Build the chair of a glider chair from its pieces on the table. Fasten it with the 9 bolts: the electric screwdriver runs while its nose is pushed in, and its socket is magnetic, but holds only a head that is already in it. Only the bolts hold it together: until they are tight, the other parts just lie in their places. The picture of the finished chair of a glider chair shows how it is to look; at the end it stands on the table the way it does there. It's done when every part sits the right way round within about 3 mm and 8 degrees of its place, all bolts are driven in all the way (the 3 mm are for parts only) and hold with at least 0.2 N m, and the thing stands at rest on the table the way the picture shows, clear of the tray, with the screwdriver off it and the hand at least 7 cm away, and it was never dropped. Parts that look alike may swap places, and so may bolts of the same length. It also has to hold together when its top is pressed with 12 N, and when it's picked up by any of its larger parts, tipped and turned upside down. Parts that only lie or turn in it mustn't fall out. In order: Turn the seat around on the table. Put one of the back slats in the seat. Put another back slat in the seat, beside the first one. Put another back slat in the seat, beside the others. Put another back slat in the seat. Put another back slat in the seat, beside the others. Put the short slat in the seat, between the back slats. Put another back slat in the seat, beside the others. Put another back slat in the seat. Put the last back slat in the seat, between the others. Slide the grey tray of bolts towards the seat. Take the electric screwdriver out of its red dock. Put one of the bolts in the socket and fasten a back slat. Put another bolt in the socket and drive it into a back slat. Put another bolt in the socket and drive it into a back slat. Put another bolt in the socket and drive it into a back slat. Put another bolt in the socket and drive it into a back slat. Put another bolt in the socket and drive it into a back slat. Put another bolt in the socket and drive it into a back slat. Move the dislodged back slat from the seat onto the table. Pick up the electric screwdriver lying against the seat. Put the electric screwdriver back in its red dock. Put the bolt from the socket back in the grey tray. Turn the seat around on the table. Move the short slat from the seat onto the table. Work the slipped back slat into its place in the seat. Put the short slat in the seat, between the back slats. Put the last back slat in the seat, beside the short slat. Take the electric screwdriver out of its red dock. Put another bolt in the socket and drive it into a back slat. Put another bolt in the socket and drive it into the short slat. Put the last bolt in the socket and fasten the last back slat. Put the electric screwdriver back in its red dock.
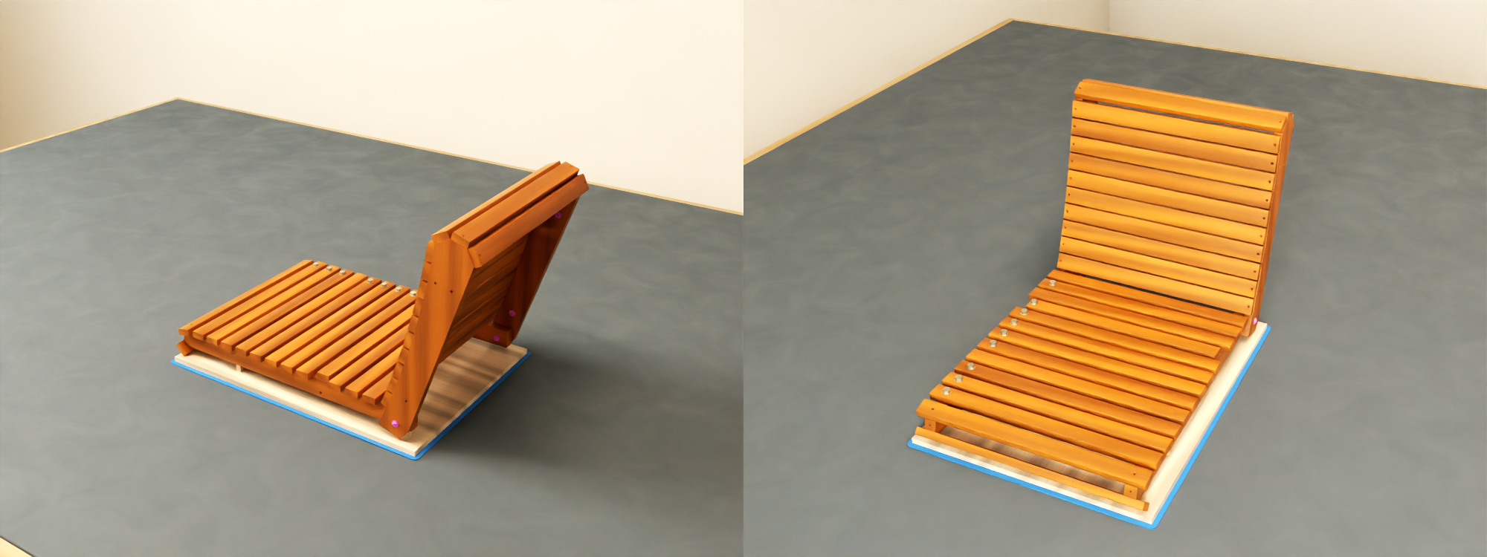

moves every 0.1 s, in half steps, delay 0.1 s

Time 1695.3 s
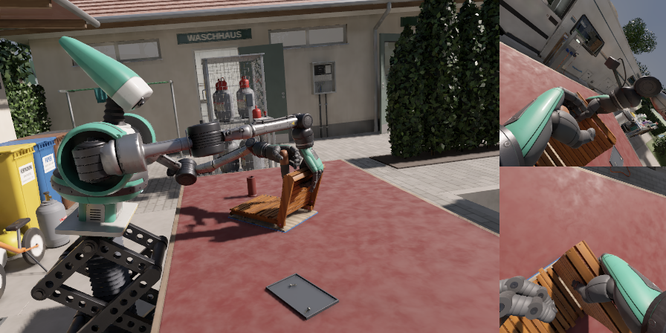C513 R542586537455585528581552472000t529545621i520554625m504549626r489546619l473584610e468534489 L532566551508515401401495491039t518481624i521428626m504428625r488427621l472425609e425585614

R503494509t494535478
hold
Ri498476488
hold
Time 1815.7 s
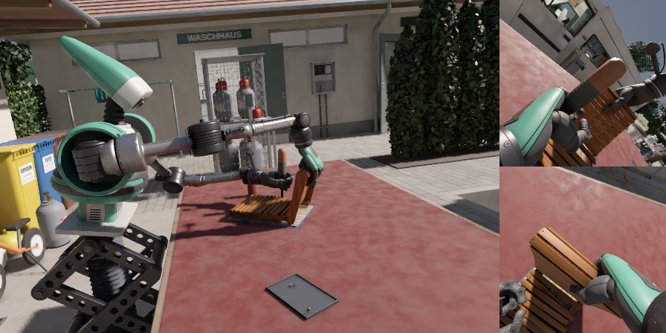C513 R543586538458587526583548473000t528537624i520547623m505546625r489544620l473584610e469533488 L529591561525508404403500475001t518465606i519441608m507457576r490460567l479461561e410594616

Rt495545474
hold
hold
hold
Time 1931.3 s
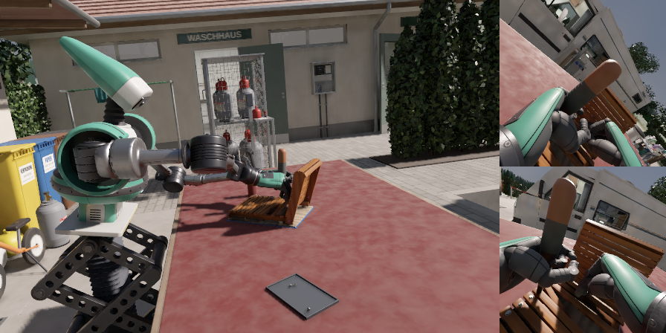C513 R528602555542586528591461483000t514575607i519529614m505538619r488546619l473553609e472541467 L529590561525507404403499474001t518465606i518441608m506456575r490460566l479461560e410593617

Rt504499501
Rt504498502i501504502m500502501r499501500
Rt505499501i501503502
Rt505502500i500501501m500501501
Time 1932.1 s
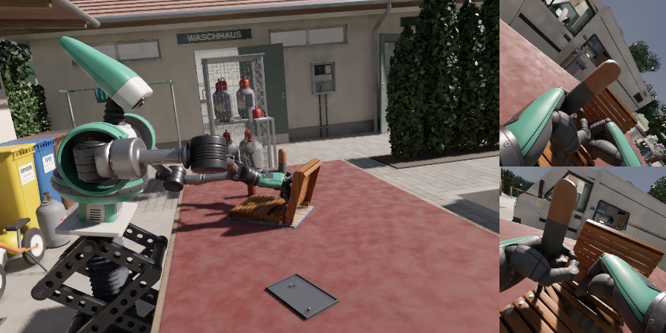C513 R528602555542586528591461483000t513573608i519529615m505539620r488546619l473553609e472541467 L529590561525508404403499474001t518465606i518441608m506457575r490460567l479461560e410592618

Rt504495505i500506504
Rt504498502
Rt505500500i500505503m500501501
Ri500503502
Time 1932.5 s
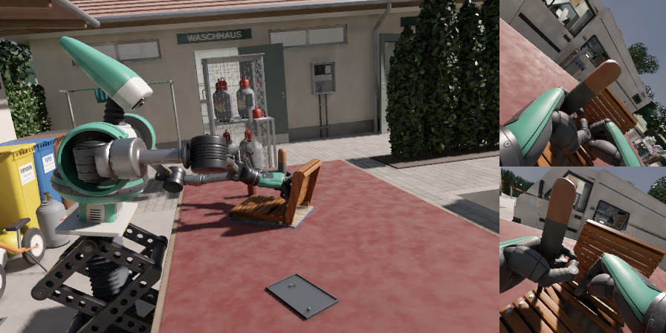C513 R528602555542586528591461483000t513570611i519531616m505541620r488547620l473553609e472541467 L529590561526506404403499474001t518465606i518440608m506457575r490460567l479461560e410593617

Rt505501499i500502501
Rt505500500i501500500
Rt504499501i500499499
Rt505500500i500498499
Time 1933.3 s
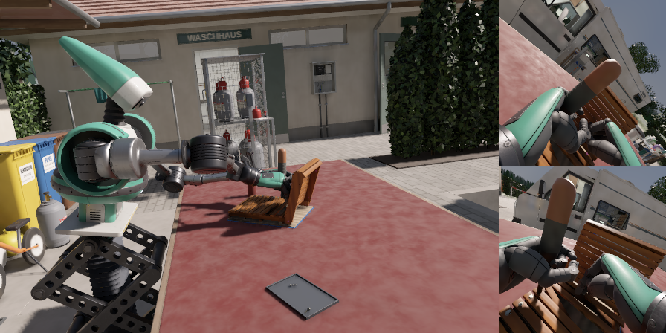C513 R528602555542586528591461483000t513571610i519533617m505540620r489546620l473553609e472541467 L529590561525507404403499474001t518465606i518441608m506457575r490460567l479461560e410593618

Rt505498502i500502501m500502502r499501501
Rt505496503
Rt505499501m500502501r500501500
R496494499t503496502i500502501m500502501r500501500
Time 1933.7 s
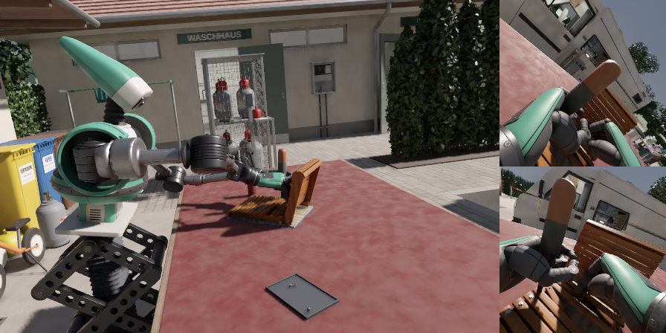C513 R528602555542586528591461483000t514570611i520536619m505541621r488547620l473553609e472541467 L529590561526507404403499474001t518465606i518441608m506457575r490460567l479461560e410593618

R488484500500498500500t503498501
R473478497499496502500t504503498i499496498m501500500r500499500
R451480494496492502500t505508494i498490494m500498499
R430488494496488502500t506511492i499486492m500497499r500498499e499482480
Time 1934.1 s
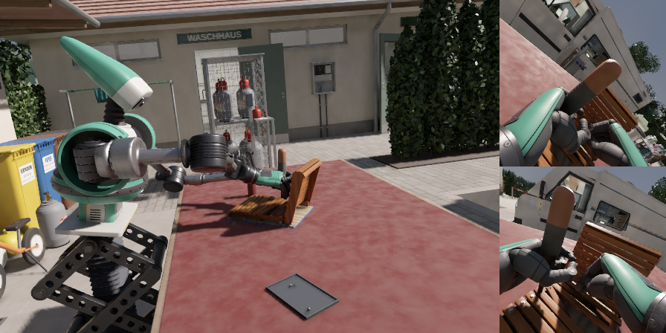C513 R525600555542586528591461484000t514568612i520541622m505542620r488547620l473553609e472540465 L529590561526507404403499474001t518465606i518441608m506457576r490460567l479461561e410593618

R412496495495486504500i499487492
R402498496494482506500t506504497i500496497m500501500r500502500l499501500e498484482
R396500494492480505500t504482510i501515506m499512504r500510502l499508501
R398500495492476505500t500459517i502535512m499524506r499519503l498514501e500484486
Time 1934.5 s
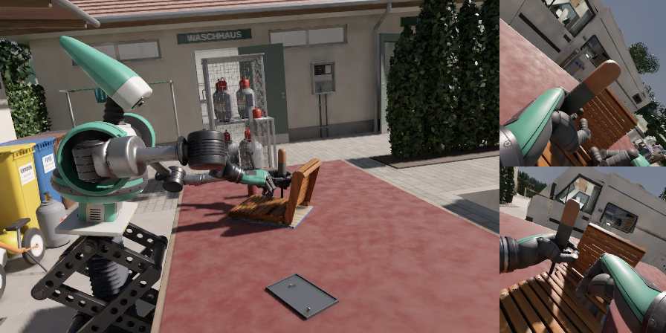C513 R509599554537588529593463494000t513575606i519528614m505539620r488545619l473553609e472537461 L529590561526506404403499474001t518465606i518441608m506457576r490460567l479461561e410593617

R397504500490472508500t500458516i502539512m499523505r499522503l500517500
R412502507487466508500t500464512i501528506m499518504r500515501l501511499
R433498518486456510500t503476505i500514502m501511501r500508500l501506499e495474485
R475500524485452512500i500504500
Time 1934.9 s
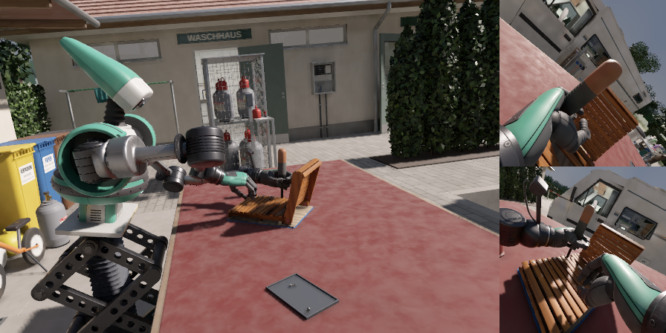C513 R489599554528591529593467514013t513536623i521565626m503563625r487567622l472570609e472535458 L529590561526507404403499474001t518465606i518441608m506457576r490460567l479461561e410593618

R525500528488456511500
R560502525492464509500e496478488
R571498523494474506500t500499500
R565498518498482503500
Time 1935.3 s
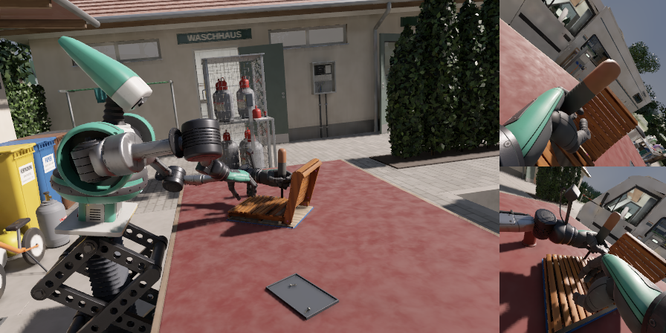C513 R490599560513595527587476543029t515525625i521569626m504569625r487570622l472572609e471529456 L529590561525507404403499474001t518465606i518441608m506456575r490460567l479461560e410592618

R554496516499488502500
R543498511499492502500
R535498509500494500500e500490512
R524500504500496500500
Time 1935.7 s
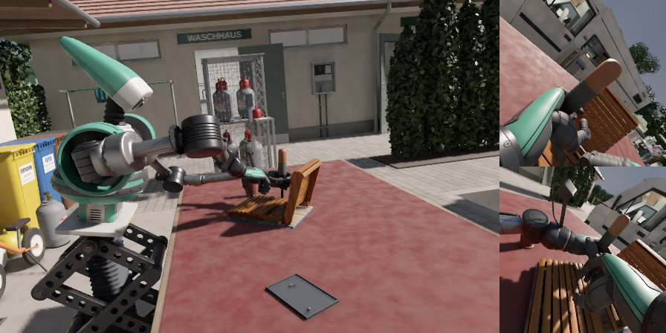C513 R501599563508596526583479552030t515524624i521569626m504569625r487570622l472572609e471528457 L529590561526506404403499474001t518465606i518441608m506457575r490460567l479461561e410593617

hold
R504498501
hold
Rm500502500
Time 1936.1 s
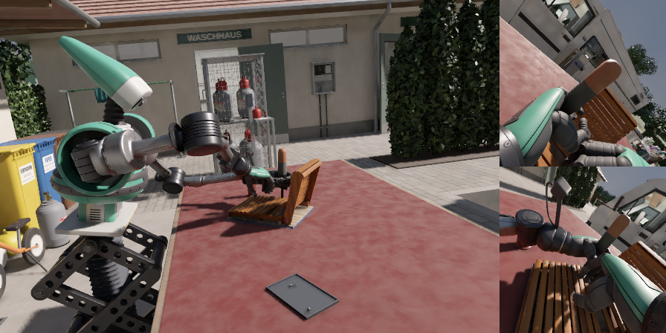C513 R504599563508596526582479554029t515524624i521569626m504568625r487570622l472572609e471527458 L529590561526505403403499474000t517464606i518441608m506456575r490460567l479461560e410593616

hold
Lt500502501
Rm500502500
hold
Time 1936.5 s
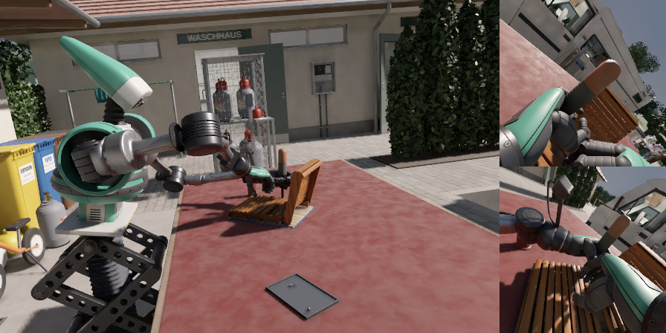C513 R504599563508596526582478553029t515524624i521569626m504568625r487570622l472572609e471526458 L529590561525507404403499475000t517463606i518440608m506457575r490460567l479461560e410592617

R500500500
Lt501503501
hold
Rm500503501
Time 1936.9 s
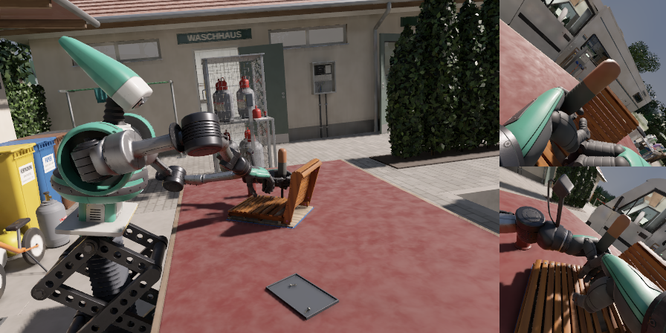C513 R504599563508596526582478553029t515524624i521569626m504568625r487570622l472572609e471527458 L529590562525508404403499475000t517464606i518441608m506457576r490460567l479461561e410592618

hold
hold
Rm500502500 Lt500501500
Rm500500499
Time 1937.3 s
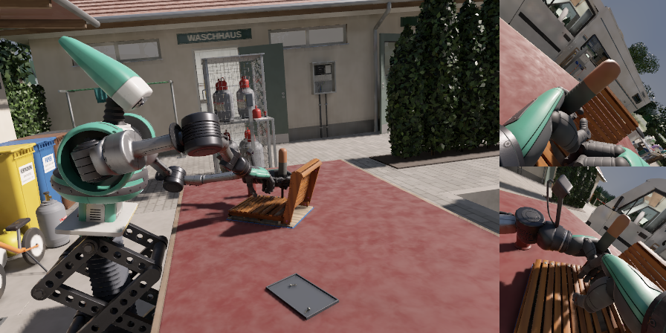C513 R504599563508596527582478553030t515524624i521569626m504569626r487570622l472572609e471527458 L529590562525506403403499475001t518464606i518440608m506457576r490460567l479461560e410593617

Rt502504499i500490495m500496498
Rt509514496i500474477m501484487r501488495l501495499
Rt514528489i499470454m501470462r502470475l505476489 Lt500502501
Rt514529484i501483449m501476447r503467449l507464467
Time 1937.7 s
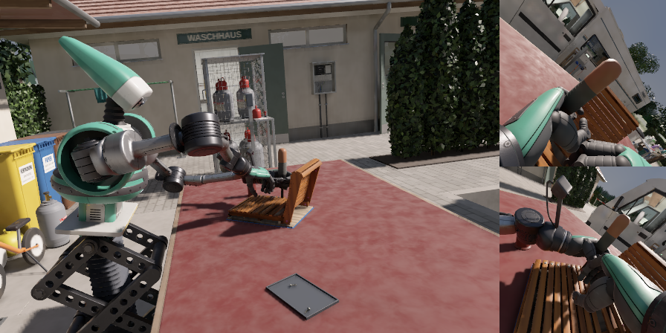C513 R504599563508596526582478553016t518529623i520556618m504562621r488567621l472571609e471527458 L529590562525506403403499475001t518464606i518441608m506456575r490460566l479461560e410593617

Rt510526482i500499465m501489458r502482447l505472453 Lt499500500
Rt504514489i499505483r501498463l501489460 Lt500499500
Rt502508494i500502493m500500493r500504487l499501478
Rt502504497i500501496m500501495r500501495
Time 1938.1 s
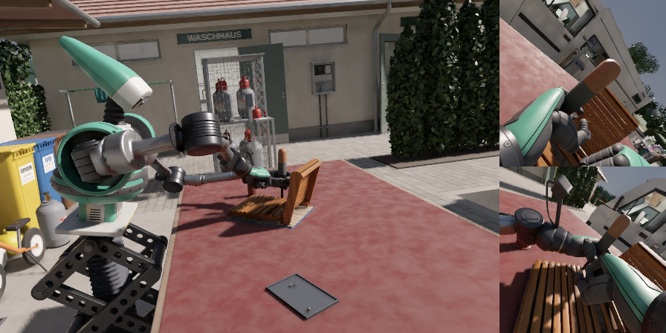C513 R504599563508596526582479554000t533561605i521542566m506539568r490537561l478536560e471526458 L529590561525506404403499474001t517465606i518441608m506457575r490460566l479461560e410593617

Rt501504498i500500498l500501496
Rt501502499
Rt500502498l500500499
hold
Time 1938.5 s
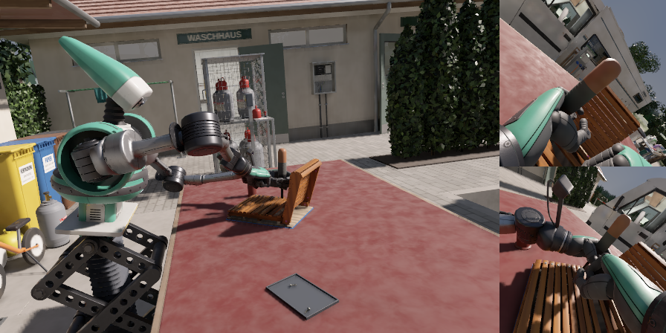C513 R504599563508596526582479554000t534564603i521542563m506540564r490538559l478537554e471526458 L529590561526507404403499474001t518464607i518441608m506457575r490460567l479461560e410592618

Rt500501499
hold
hold
hold
